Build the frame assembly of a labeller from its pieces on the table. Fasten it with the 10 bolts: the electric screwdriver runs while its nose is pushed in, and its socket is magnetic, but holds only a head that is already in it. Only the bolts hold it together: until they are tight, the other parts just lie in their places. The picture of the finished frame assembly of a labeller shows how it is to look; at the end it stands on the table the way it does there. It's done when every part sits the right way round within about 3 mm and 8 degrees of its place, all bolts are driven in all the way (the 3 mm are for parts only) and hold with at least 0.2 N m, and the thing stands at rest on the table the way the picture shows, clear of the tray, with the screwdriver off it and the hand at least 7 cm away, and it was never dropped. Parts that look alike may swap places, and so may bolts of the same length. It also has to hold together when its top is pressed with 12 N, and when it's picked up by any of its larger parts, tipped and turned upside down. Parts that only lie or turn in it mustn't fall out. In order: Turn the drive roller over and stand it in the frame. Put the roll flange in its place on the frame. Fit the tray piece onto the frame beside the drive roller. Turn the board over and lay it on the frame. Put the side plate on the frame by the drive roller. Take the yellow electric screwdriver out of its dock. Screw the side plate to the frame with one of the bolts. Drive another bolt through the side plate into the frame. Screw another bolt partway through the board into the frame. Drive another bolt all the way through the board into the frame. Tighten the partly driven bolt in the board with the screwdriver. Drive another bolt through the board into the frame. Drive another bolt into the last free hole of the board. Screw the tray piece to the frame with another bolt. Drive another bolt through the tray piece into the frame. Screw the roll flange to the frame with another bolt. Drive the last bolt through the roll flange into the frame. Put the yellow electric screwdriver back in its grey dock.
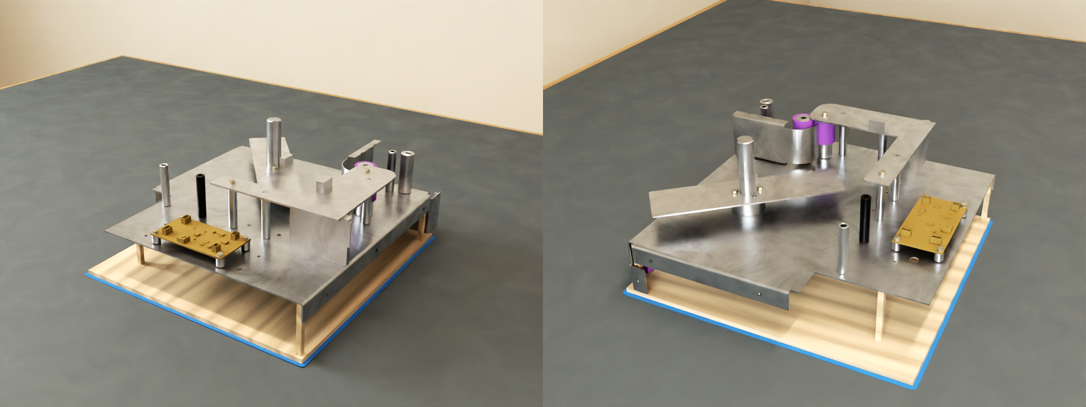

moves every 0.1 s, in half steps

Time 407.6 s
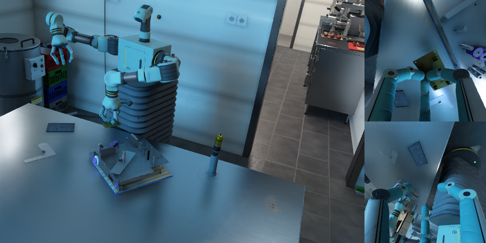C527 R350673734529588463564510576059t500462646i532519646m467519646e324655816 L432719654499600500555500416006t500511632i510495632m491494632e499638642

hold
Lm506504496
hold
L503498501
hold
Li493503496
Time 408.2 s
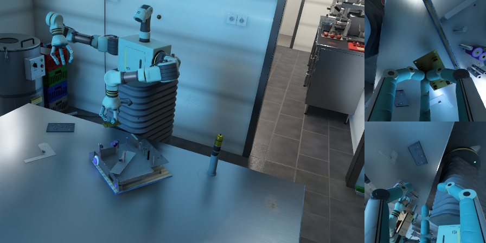C527 R350673734529588463564510576059t500462646i532519646m467519646e324655816 L432719654500600500555500416006t500511632i510495632m491494632e499638642

hold
B498506500
B496516500
B492528500
B489539500
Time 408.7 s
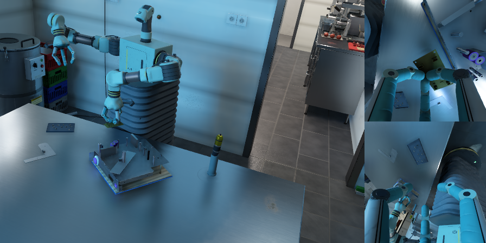C527 R354673732530588463564510576059t500462646i532519646m467519646e330655814 L437718652500600500555500416006t500511632i509495632m491494632e505638640

Li493502495 B487549500
B485557500
B483562500
Lm506504495 B482564500
B482565500
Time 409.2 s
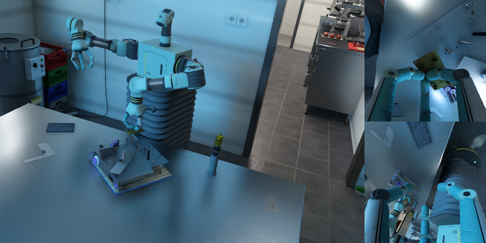C527 R381673722529588463564510576059t500462646i532519646m467519646e359655803 L464719642500600500555501416006t500511632i509495632m491494632e534638630

B482564500
B484560500
B486554501
B487546501
Lt500496497 B490536500
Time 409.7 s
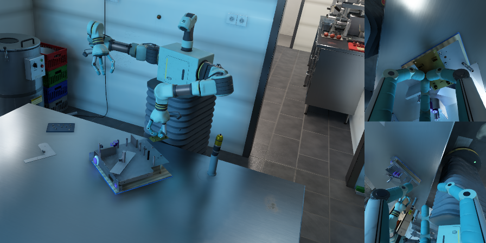C527 R414673709529589464564510576059t500462646i532519646m467519646e387655792 L497719630499600501555501416006t500511632i509495632m491494632e562638619

B493525499
B497513500
hold
hold
hold
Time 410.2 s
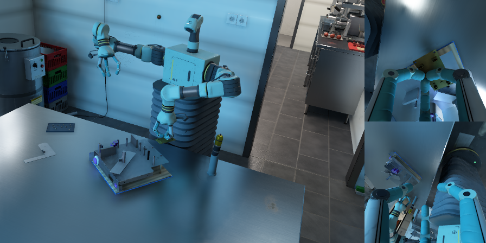C527 R419673707529588463564510576059t500462646i532519646m467519646e394655790 L502719628500600500555500416006t500511632i509495632m491494632e568638616

hold
hold
hold
hold
Li493501495
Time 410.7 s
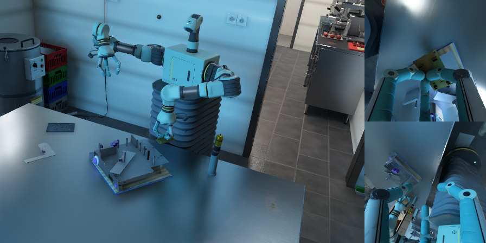C527 R420673707529588463564510576059t500462646i532519646m467519646e394655790 L503719628499600500555501416006t500511632i509495632m491494632e569638616

hold
hold
hold
hold
hold
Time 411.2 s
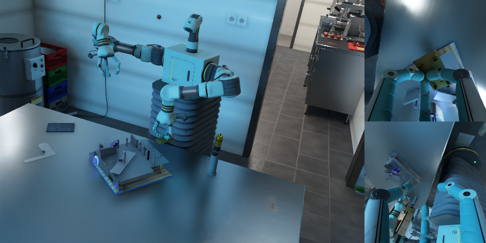C527 R419673707529588463564510576059t500462646i532519646m467519646e394655790 L502719628500600500555500416006t500511632i509494631m491494632e569638616

Li494503496
hold
hold
hold
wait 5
Lt500496498
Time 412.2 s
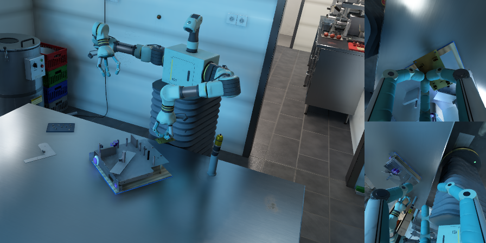C527 R419673708529588463564510576059t500462646i532519646m467519646e394655790 L502719628500600500555500416006t500511632i509494631m491494632e569638616

Li494504496
hold
Lt500496497
hold
Li495503496
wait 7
Li495504496
hold
hold
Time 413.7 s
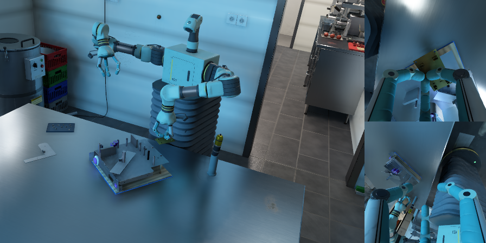C527 R419673708529588463564510576059t500462646i532519646m467519646e394655790 L502719628500600500555500416005t500512632i508494631m491495632e569638616

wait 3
Lt500495496
Li496504496
hold
hold
Li496504497
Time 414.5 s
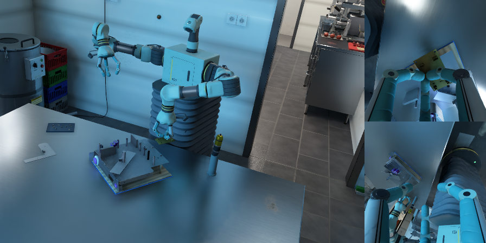C527 R419673708529588463564510576059t500462646i532519646m467519646e394655790 L502719628500600500555500416005t500511632i508494631m491495632e569638616

hold
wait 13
Li497505497
hold
hold
Li496504497
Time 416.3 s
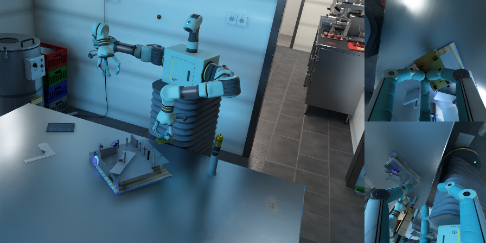C527 R419673708529588463564510576059t500462646i532519646m467519646e394655790 L502719628500600500555500416005t500511632i509495631m491495632e569638616

hold
hold
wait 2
L501498502500506500500
L500500500500514500500
L497502499500532500500
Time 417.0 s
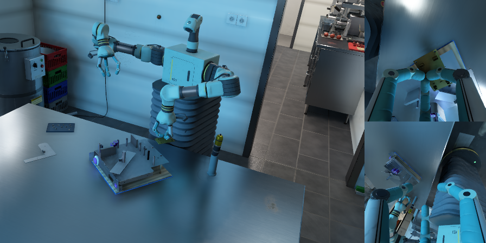C527 R419673708529588463564510576059t500462646i532519646m467519646e394655790 L502719628500600500552500415005t500511632i509495632m491495632e569638616

L495506498500550500500
L492508497500564500500i495503497
L490510498500572500500
L490508498498576501500
L490508498498578501500
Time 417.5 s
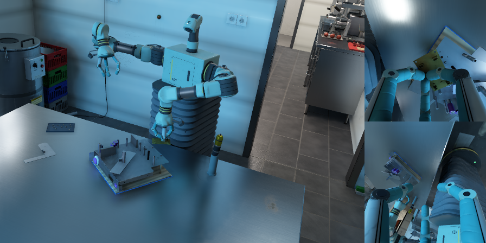C527 R419673707529588463564510576059t500462646i532519646m467519646e394655790 L500721627500600500505500400005t500511632i509495632m491495632e566638616

L489508497499578503500
L489508497501576502500
L489510497500576500500
L489510497500576500500
L489512497500578500500e477498503
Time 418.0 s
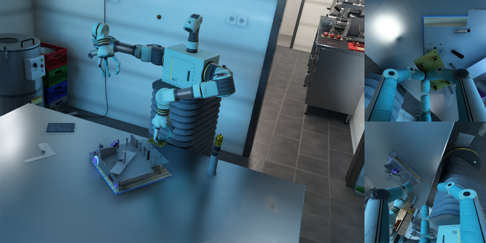C527 R419673707529588463564510576059t500462646i532519646m467519646e394655790 L497723626500600500451500413005t500511632i509495632m491495632e562638617

L490516498500576500500
L492530497498570501500
L493546499498558501500
L497552499500540500500i495502497
L498542501500524500500
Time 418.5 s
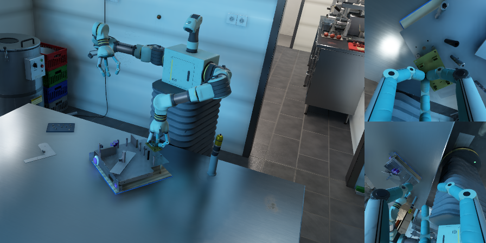C527 R419673708529588463564510576059t500462646i532519646m467519646e394655790 L495731626500600500419500441005t500511632i509495632m491495632e558641617

L500526500t500495496
hold
hold
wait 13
Lm505504496
hold
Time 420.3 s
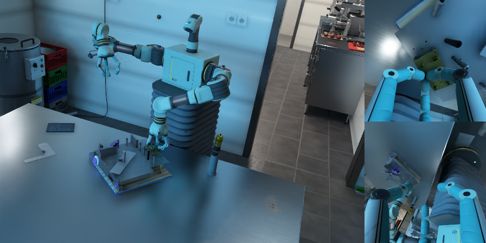C527 R419673708529588463564510576059t500462646i532519646m467519646e394655790 L495734626500600500417500444005t500511632i509495632m491495632e557643616

hold
hold
hold
hold
Li494502496
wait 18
Lt500496497
Lm506505495
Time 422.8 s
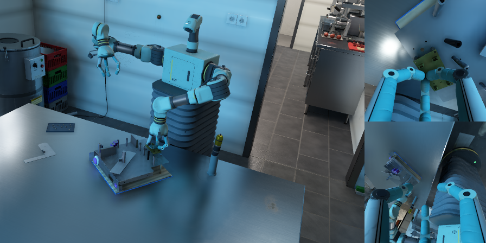C527 R419673708529588463564510576059t500462646i532519646m467519646e394655790 L495734626500600500417500444005t500511632i509495632m491495632e557643616

hold
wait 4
L503500501
L504504500
L504508500i494501496
L504510500500498500500
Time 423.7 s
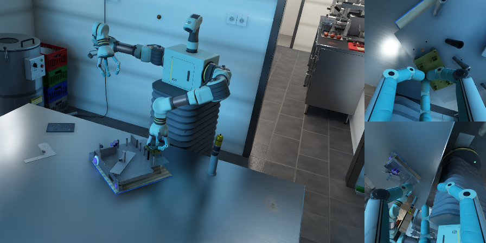C527 R419673708529588463564510576059t500462646i532519646m467519646e394655790 L495735626500600500417500444005t500511632i509495632m491495632e557643616

L504510500
L504506500502498499500i494502496
hold
hold
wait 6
L501500502m506504495
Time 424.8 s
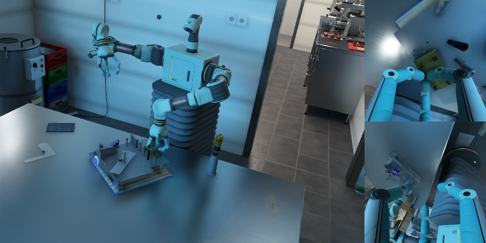C527 R419673708529588463564510576059t500462646i532519646m467519646e394655790 L495736625501600501418501443005t500511632i509494632m491495632e557645616

L502502504
L502504504
L503504501
hold
Lt500496498i495502497m505504496
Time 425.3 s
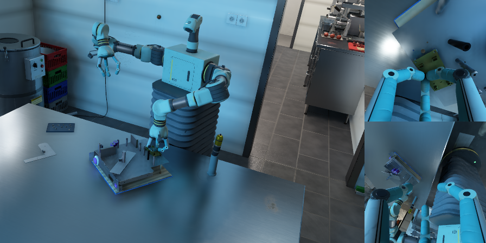C527 R419673708529588463564510576059t500462646i532519646m467519646e394655790 L495737626501600501418501443005t500511632i509494632m491495632e556645616

L503498501t500498499i498501498m502502498
Lt500501500i501500500m499500500
Lt500502500i502499500m498499500
Lt500504500i503498500m497498500
L503498501i504498500m497498500
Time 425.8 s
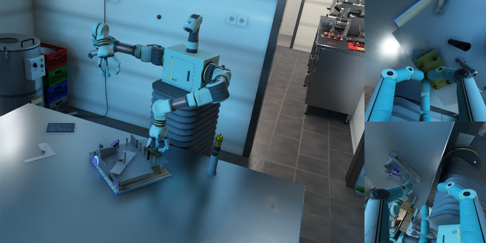C527 R419673708529588463564510576059t500462646i532519646m467519646e394655790 L495737626501600501418501443010t500514632i511493632m489494632e556645616

Li503498501m497498501
Lt500501501
Li501500501
L503496501
L503494501i501500500
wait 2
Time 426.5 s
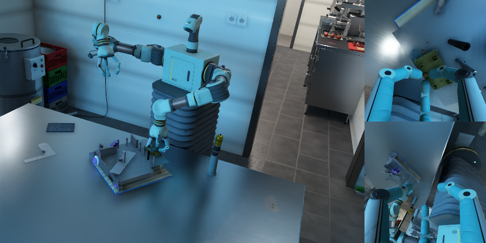C527 R419673708529588463564510576059t500462646i532519646m467519646e394655790 L495737626501600501418501443015t500516633i513492632m487492632e557645616

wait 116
L503496501
L503494501
L503488501
L503482501
L503474501
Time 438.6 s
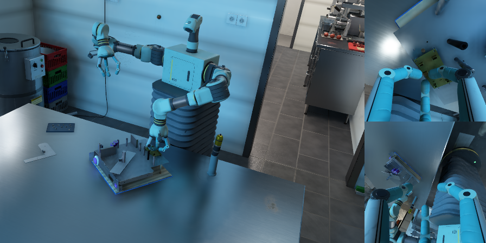C527 R419673708529588463564510576059t500462646i532519646m467519646e394655790 L495736626501600501418501443015t500516633i514492632m487492632e557644616

L503464501
L502452499
L502442499
L503446501
L503456501
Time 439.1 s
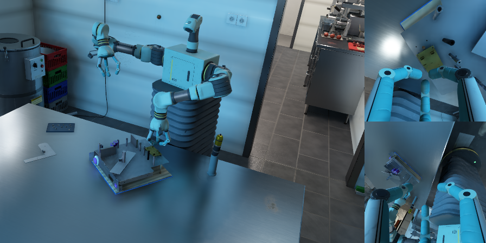C527 R419673708529588463564510576059t500462646i532519646m467519646e394655790 L495726625501600501418501443015t500516633i514492632m487492632e559639617

L504472503
hold
hold
hold
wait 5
B500499504
